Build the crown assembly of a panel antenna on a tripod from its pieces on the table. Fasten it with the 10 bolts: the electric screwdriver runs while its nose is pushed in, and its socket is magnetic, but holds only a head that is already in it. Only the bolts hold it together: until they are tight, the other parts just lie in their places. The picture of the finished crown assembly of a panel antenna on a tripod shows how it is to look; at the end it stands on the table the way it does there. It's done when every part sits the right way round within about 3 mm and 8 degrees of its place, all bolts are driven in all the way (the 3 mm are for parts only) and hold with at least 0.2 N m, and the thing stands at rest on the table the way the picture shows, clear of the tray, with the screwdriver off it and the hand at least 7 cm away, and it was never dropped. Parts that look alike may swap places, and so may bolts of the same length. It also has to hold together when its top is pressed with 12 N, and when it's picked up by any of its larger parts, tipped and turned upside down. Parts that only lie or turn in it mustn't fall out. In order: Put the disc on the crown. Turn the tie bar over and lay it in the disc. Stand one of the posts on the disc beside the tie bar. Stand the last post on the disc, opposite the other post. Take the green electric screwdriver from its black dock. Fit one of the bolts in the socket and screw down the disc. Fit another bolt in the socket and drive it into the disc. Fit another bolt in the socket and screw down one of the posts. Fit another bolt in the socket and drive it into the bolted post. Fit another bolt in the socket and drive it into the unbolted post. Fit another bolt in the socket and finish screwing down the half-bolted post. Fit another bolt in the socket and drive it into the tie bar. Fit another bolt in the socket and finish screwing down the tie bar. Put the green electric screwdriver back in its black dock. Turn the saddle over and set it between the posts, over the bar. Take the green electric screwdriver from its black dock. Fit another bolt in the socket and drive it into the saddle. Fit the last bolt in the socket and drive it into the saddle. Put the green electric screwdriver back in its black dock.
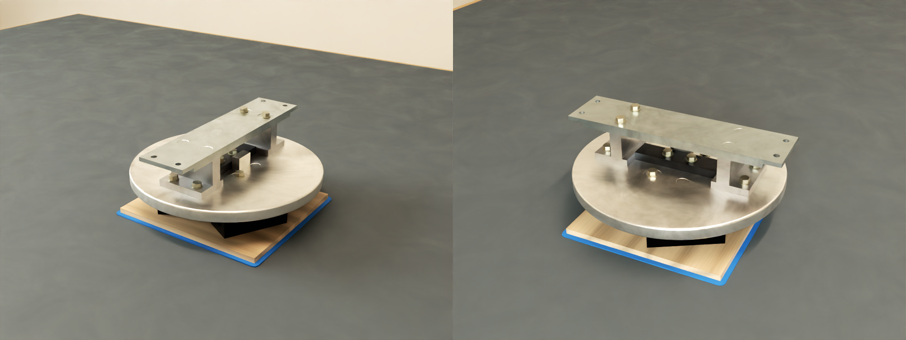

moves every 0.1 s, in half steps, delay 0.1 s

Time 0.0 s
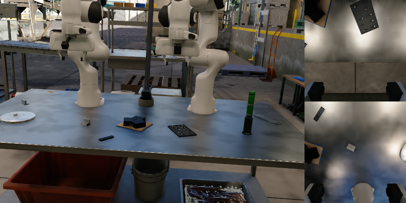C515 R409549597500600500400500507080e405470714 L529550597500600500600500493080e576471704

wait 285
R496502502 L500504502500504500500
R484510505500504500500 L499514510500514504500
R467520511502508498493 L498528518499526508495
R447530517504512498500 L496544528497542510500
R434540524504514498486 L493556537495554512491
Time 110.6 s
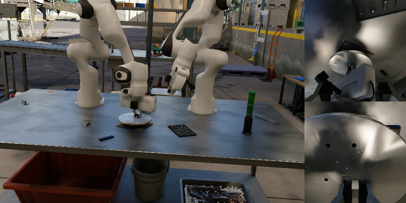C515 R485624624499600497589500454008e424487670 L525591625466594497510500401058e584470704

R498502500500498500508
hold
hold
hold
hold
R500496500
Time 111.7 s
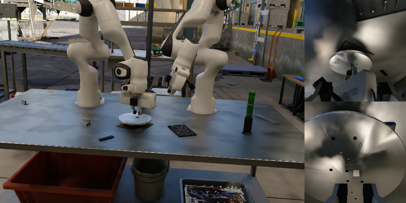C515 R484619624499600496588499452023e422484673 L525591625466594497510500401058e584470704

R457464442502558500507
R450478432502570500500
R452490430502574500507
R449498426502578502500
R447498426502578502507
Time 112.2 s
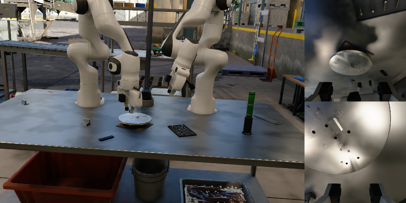C515 R472612608498600500547501412037e418482675 L525591625466594497510500401058e584470704

R445498426500576504500
R445496426500574504507
R450496428498574504500
R452496430498574504505
R456500436498566504500
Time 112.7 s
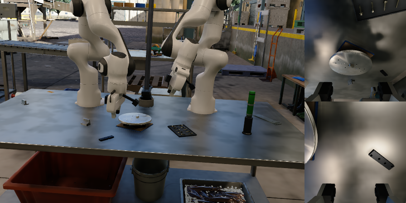C515 R458611588496600503477502403055e417486668 L525591625466594497510500401058e584470704

R461502445498554504500
R472502460498536504500
R484500475498522502500
R493498489500510500500
R498498496500504500505
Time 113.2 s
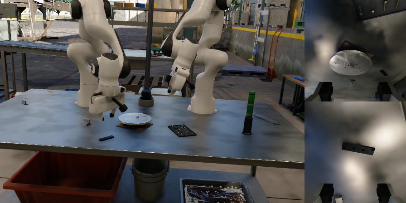C515 R451611577495600504442501419056e417490663 L525591625466594497510500401058e584470704

hold
hold
hold
R500500500500498500497
hold
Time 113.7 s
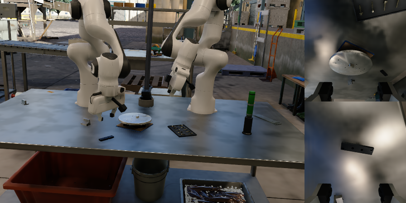C515 R451611577495600504441501419061e417490663 L525591625466594497510500401058e584470704

hold
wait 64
R500500500500504500503
R500502500498514500500
R500504498498526500495
R498508498496544500500
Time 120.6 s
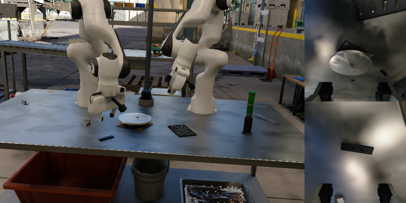C515 R451611577495600504438500421061e417490663 L525591625466594497510500401058e584470704

R498510496496560500489
R500514496496570500500
R497514494494576501495
R497516494496578500500
R497516494496578498496
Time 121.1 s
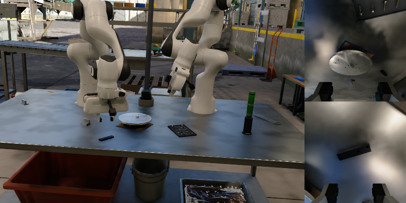C515 R450614576496600503406498467044e420491662 L525591625466594497510500401058e584470704

R495516492496578498500
R497514494496576500496
R497516494496576500500
R498518496498576498496
R496526498498570498500
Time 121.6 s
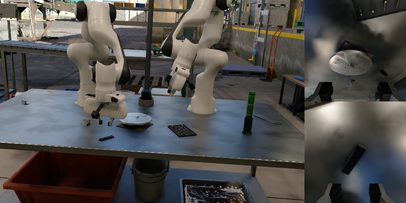C515 R449618574499600501408498538036e425494661 L525591625466594497510500401058e584470704

R498530498498558498500
R500534500498534500500
R498530498500514500500
R500518500500502500500
R500508500
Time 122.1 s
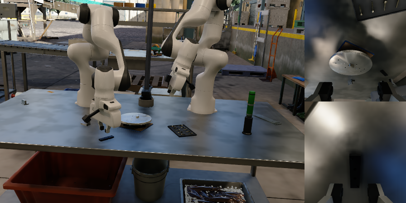C515 R449626574500600500433500574032e428498659 L525591625466594497510500401058e584470704

hold
hold
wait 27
R500504500
R498512500
R498520500
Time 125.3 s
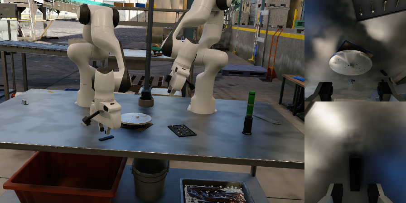C515 R449627574500600500432500574032e429499658 L525591625466594497510500401058e584470704

R500522500
R502518498
R500512498
R500512498
R500512500
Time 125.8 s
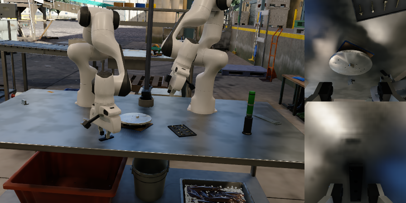C515 R449632574500600500432500574032e429501656 L525591625466594497510500401058e584470704

R500510500
R500506500
R500506502
hold
R500504500
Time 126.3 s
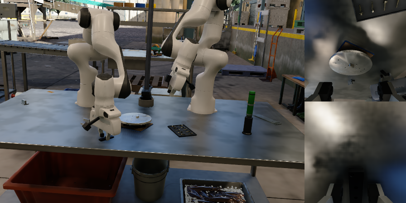C515 R449634574500600500432500574032e430503655 L525591625466594497510500401058e584470704

hold
R500502500502500500469
hold
hold
hold
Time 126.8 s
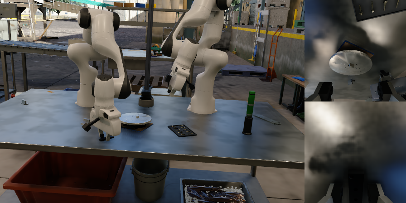C515 R449635574500600501432499574030e430503654 L525591625466594497510500401058e584470704

hold
hold
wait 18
R500498500 L500498502
R500492502 L498490502
R500480502500502498500 L498484500
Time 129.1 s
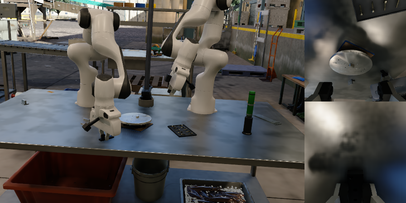C515 R449634574500600501432499574016e430503655 L525591625466594497510500401058e584470704

R502466502499506494500 L500488500
R508452503499512486500
R523438508499526468500
R533428511502538452500 L498496498500500502503
R537430513507546441500 L493480491501498508500
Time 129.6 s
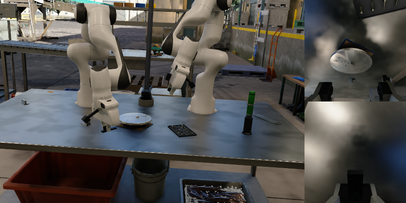C515 R452623575516599498445511583016e425496659 L525589625466594497510500401058e585471706

R541436514513548437500 L486466479502494520493
R541438514518546434500 L472460454508490542500
R541436512522542434500 L460464433515488561488
R541436510526538433500 L452470414520486573500
R541434512530536431500e471488513 L448472404521484577495
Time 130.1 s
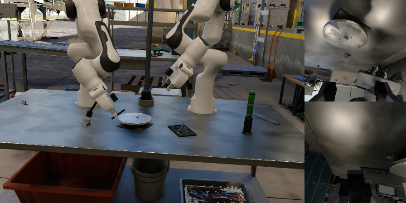C515 R463606579565576492493516598016e410488664 L518581614436577500515513402049e587470701

R539434515536530431500 L445472400523486578500
R537432515538526430500 L445472402523488580496
R536434517540520430500 L443478403525492580500
R535436515540516430500 L440482407525494576500
R531442511538508434500 L435488425519498561500
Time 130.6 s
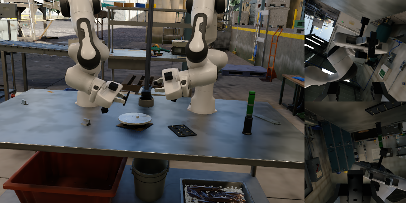C515 R473588583595529488519478596016e403486666 L502574589402519503505543410040e570477673

R527448510533504443500 L435490449514498543500
R519460508524502458500 L448492476508498523500
R515474509518500470500 L463496493503498510503
R506486503 L480496500
R504496502503498494500 L490498501
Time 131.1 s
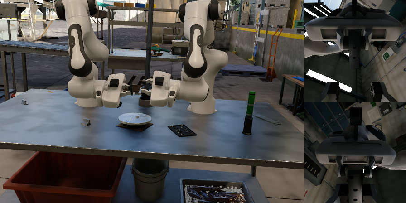C515 R479578585599494488508450586016e399489663 L489572580400493503493550414041e560487658

L498496500500500500495
L498500502500500500500
L500500500
L500500500
hold
hold
